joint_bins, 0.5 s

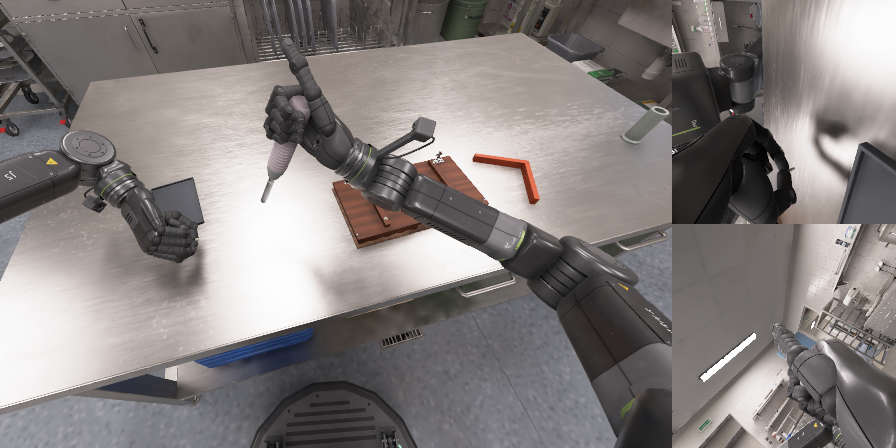R joints 64 29 -64 103 33 22 122, 465 72 304, -41 81 42, 90 29 32, 0, tips 65 95 80, 22 34 65, 5 31 59, -11 28 55, -27 36 70. L joints 93 55 -101 78 -38 91 3, 456 238 27, 13 -74 -66, 99 10 7, 0, tips 17 -38 106, 19 -51 108, 7 -44 71, -10 -40 63, -21 -39 57. Torso joints 179. Base. Camera 158 -4 490, 58 -5 -81, -6 -100 1

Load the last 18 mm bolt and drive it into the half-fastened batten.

141 92 105 88 120 149 134 0 128 128 128 128 128 128 128 128 128 128 128 128 128 128 128 116 146 132 150 147 105 133 1 128 128 128 128 128 128 128 128 128 128 128 128 128 128 128 128 128 128 128
